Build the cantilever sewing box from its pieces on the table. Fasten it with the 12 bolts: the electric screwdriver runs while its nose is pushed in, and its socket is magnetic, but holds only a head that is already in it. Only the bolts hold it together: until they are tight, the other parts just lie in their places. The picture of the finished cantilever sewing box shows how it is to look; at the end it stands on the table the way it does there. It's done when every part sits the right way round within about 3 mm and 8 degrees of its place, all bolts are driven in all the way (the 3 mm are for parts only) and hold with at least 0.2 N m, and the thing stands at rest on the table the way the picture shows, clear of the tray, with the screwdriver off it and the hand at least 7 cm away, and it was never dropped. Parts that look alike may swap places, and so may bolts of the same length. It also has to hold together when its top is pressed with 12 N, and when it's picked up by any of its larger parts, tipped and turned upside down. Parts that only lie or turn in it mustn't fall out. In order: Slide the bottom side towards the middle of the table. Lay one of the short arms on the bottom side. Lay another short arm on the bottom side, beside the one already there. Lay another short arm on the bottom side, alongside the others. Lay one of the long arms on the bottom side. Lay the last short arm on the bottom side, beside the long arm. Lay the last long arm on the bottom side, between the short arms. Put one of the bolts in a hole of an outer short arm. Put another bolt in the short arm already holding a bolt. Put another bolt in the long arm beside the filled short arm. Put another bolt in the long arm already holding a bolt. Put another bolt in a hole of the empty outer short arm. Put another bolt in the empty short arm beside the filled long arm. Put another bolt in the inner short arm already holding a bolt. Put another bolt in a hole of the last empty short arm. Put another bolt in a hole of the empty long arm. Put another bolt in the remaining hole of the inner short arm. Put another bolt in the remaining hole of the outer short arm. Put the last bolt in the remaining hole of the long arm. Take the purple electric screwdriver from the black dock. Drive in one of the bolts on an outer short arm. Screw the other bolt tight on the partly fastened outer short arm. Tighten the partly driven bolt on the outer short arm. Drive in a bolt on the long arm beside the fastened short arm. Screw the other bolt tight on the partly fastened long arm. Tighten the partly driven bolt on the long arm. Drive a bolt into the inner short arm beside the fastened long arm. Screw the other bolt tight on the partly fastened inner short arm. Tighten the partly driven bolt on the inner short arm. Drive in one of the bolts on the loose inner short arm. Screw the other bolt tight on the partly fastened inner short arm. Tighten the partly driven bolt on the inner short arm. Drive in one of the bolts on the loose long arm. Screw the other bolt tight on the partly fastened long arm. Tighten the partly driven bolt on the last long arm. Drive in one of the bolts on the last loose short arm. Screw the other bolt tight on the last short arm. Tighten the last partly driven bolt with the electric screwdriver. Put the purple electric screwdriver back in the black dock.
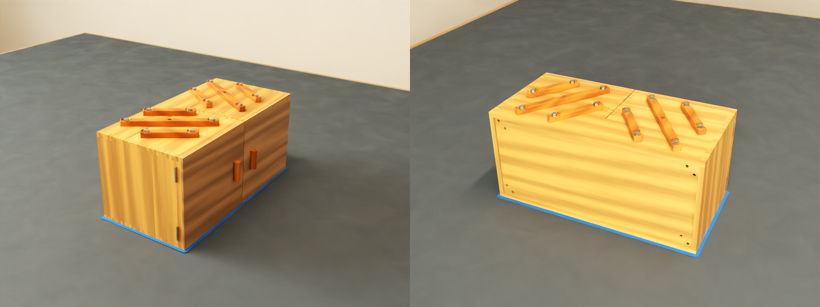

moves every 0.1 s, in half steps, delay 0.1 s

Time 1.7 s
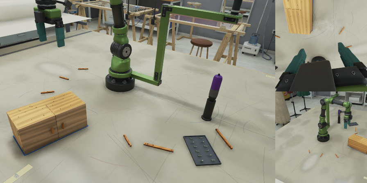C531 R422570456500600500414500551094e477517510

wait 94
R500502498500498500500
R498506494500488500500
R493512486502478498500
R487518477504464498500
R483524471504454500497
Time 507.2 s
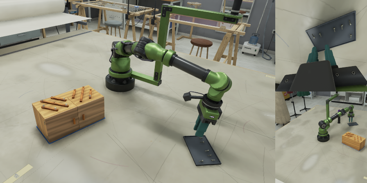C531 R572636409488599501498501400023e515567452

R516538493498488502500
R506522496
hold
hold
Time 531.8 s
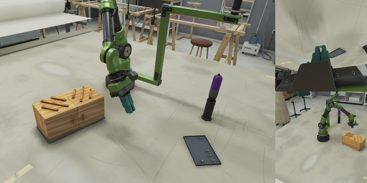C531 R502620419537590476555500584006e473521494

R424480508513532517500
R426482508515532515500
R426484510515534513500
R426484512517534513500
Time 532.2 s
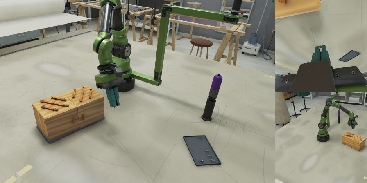C531 R487616420520595478573500568006e477519498

R426482512517532513500
R426480512519532511500
R424480510519532511500
R422480508518534509500
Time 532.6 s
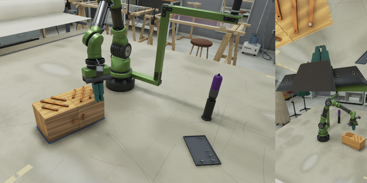C531 R471612423508599487588500548006e477519498

R422482508520534507500e475510479
R422482510520534507500
R422482510520532507500
R424482508520532505500
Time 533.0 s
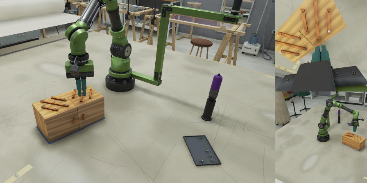C531 R454608425500600501597499524006e473521494

R424484508520532503500
R424484508520532501500
R424488508520532499500
R424500508520532499500
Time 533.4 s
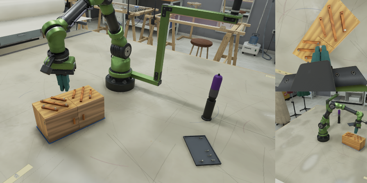C531 R438604426500599516600500500006e467526486

R436514507518528499500
R460524504512518499500
R482526501506508500500
R494516500
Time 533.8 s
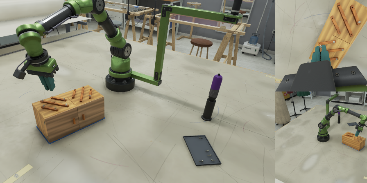C531 R425606428506596528598500481006e459534478

hold
hold
hold
hold
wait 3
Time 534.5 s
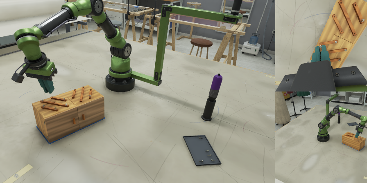C531 R424608428506596528598500480006e458535477

R500502500
R500506500
R500510500
R500512500
R500512500
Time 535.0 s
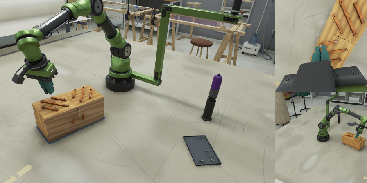C531 R424609428506596528598500480006e458535477

R500512500
R500512500
R500512500
R500512500
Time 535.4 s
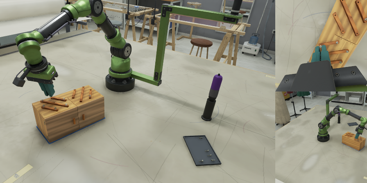C531 R424612428506596528598500480006e458535476

R500510500
R498508500
R498506498
R498506498
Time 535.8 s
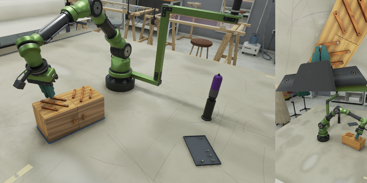C531 R424614428506596528598500480006e458536476

R500504500
hold
R502502500
R502504500
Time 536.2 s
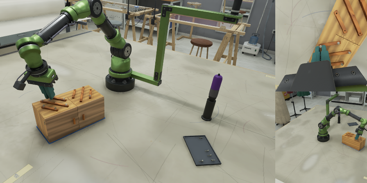C531 R424615428506596528598500480006e458536476

hold
R500502500
hold
R500504500
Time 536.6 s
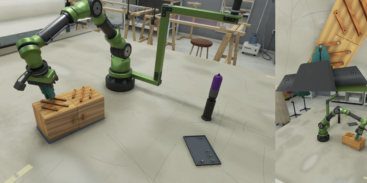C531 R424615428506596528598500480006e458536476

hold
R500504502
R500506502
R502506504
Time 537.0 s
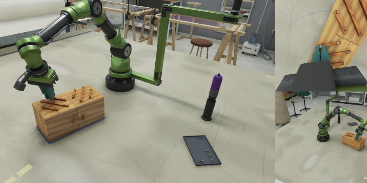C531 R424615428506596528598500480006e458536476

hold
R502500500
hold
R502500498
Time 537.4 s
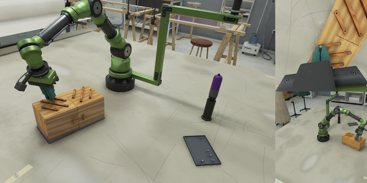C531 R424616428506596528598500480006e458536476

R500500496
hold
R498502500
hold
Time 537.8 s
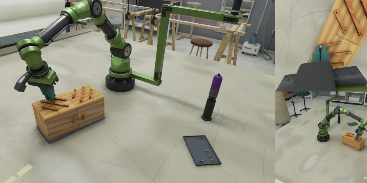C531 R424616428506596528598500480006e458537475

R500504500
hold
hold
R502502502
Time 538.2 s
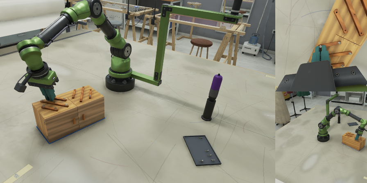C531 R424616428506596528598500480006e457537475

hold
hold
R500502500
hold
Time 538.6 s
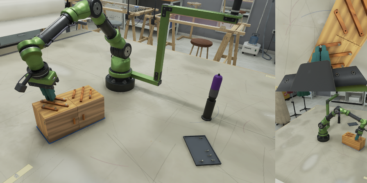C531 R424617428506596528598500480006e458536475

hold
hold
hold
hold
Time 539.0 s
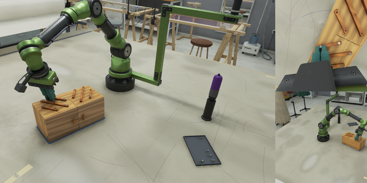C531 R424617428506596528598500480006e457537475

hold
R502502500500500500514
R502502500500502500506
hold
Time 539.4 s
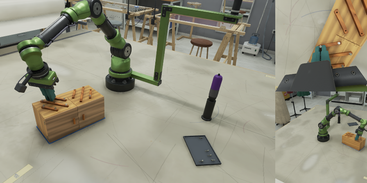C531 R424617428506596528598500480006e458537475

hold
hold
R500500500
hold
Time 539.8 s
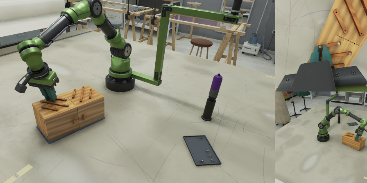C531 R425617428506596528598500479012e458537475

hold
hold
hold
hold
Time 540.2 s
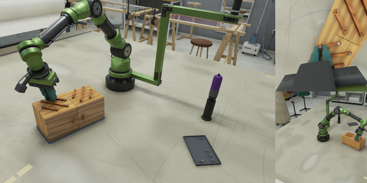C531 R425617428506596528598500479012e458537475

hold
hold
hold
hold
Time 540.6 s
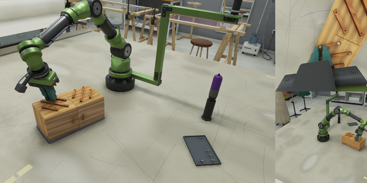C531 R425617428506596528598500479012e458537475

hold
hold
hold
hold
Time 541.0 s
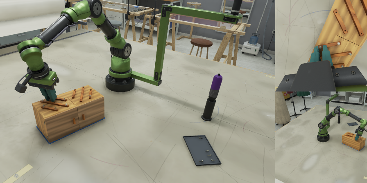C531 R425617428506596528598500479012e458537475

hold
hold
hold
hold
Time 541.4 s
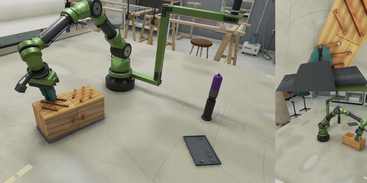C531 R425617428506596528598500479012e458537475

hold
hold
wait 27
R500492500
R502474502498498500500
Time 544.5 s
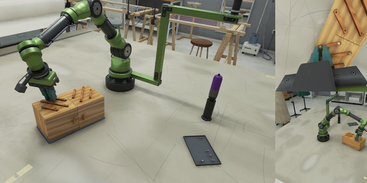C531 R425617428506596528598500479012e458537475

R508454504498494500500e505484518
R518440505500484500500
R534444504500474500505
R554470501500462500500
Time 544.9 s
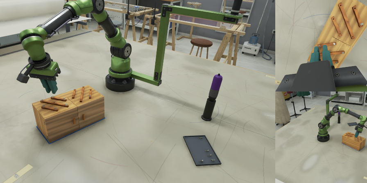C531 R427607429504596528599500487012e459533479

R562494499500454500503
R564508497500452500500
R562514495500452500500
R562514491500452498500
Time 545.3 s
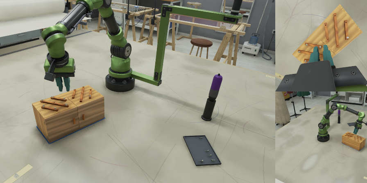C531 R440606428494596527598500520015e467528483

R562514489498454498500
R564516489498454500500
R566516489498452500503
R566514491500452498500
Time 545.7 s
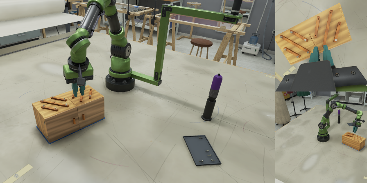C531 R454609426485596523585500553015e472526485

R566512493500454498504
R568510493500454498500
R568512493500452498500
R568514493498452498500
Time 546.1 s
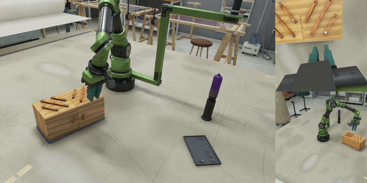C531 R468612424480597516562500579019e476524486

R570514492498454500503
R570514490500454500500
R570514488500452498500e508504492
R570516488500452498500
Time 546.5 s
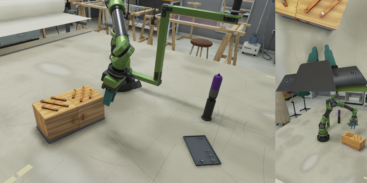C531 R483615423475597508530500595022e480524486

R570518488500454498500
R574518488500454498500
R574514488500452498503
R574514492500452498500
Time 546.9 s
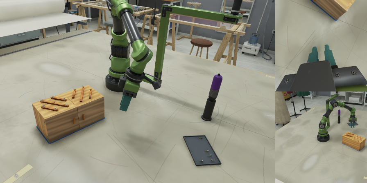C531 R498618420475597499496500600022e483525483

R572514492500454498504
R568514493500454498500
R570514490500452498500
R572512492500452500500
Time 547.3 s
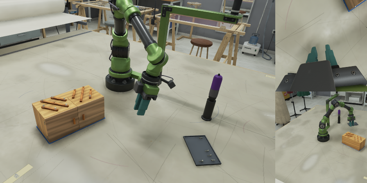C531 R513621418478597491461500592026e486527479

R574512492500452500500
R575512488500454498500
R577514486502454498503e516524469
R575516486500452498500
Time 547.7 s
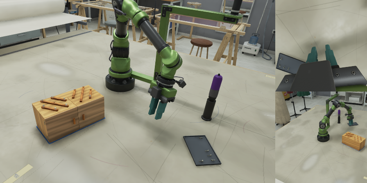C531 R530624416483597484432500573026e491530475

R572518488500452498505
R570518492500452498500
R570516496500454500500
R572514494500454500500
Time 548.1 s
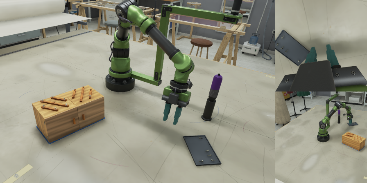C531 R545628414490597480411500545031e495536469

R572516494502452500500
R572516494502452498500
R576516496500452498503
R578516494500452500500e531542474
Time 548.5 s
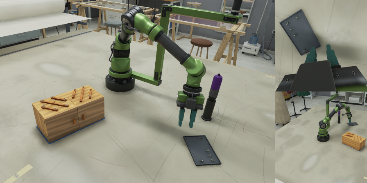C531 R560631413498598479401500511031e501542464

R576522494500454500504
R568532495502458500500
R554538497502466498500
R530540496500480498500
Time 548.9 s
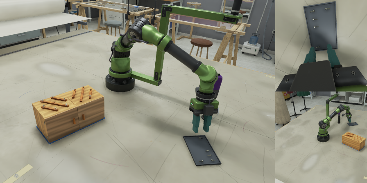C531 R576637412504598480402500478035e509551458

R512532497498490500500
R504516498
R502504500
hold
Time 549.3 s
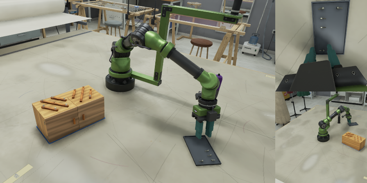C531 R579642412506598480404500472035e512556456

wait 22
R500502500500502500496
R498504498500506500500
R498504498500506500500
R498504500
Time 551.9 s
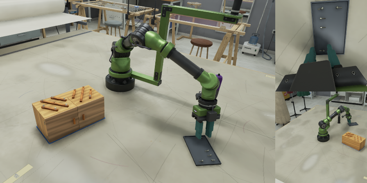C531 R578642411505598480403500474034e512556456

R500504500500502500496
R500506500
R500506500500500500496
R500506500
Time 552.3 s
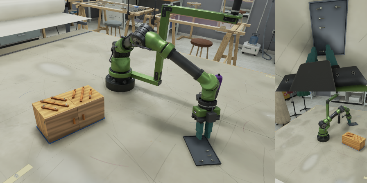C531 R578643412505598480403500476027e512556456

R500504498500500500496
R500506498
R500508500
R500508500
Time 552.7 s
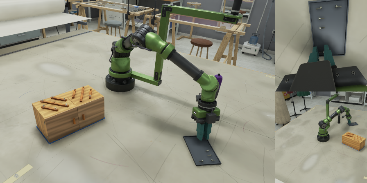C531 R578644411505598480403500476019e512557456

R500506500
R500504500
R500504500
R500504500
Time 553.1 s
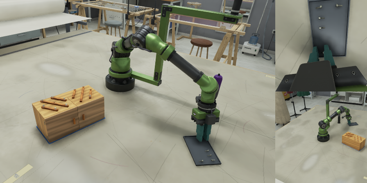C531 R578646411505598480403500475019e513558456

hold
R500502500500500500496
hold
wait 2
R500502500500500500496
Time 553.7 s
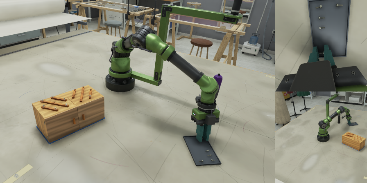C531 R578646411505598480403500475016e513558456

hold
R500502500500500500496
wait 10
R496496498500498500500
R492484496500494500500
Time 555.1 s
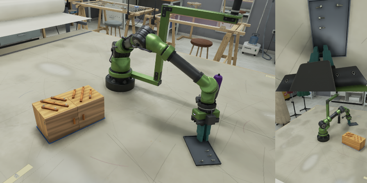C531 R578646411505598480403500475014e513558456

R480478491500484498500
R461482484500472500500
R457494482500470500500
R467510490502478500500
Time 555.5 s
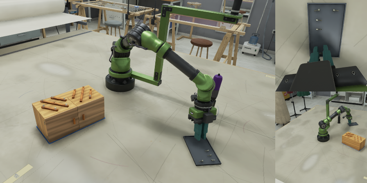C531 R574643409508598480407500464014e507555455

R482516497502488500500
R492512498500494500500
R498508498
R498506498
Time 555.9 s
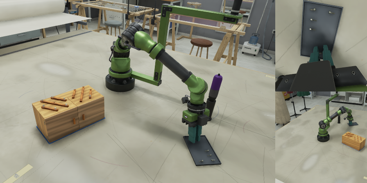C531 R569645408510598482411501454014e502555454

R500504500
R500502500
R500502500
R500502498
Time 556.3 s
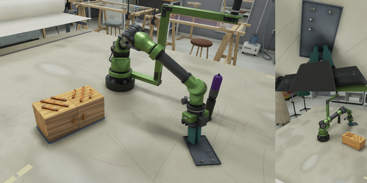C531 R569646408510598482411501454014e503556454

R500502500500500500514
R500502500500500500507
hold
hold
hold
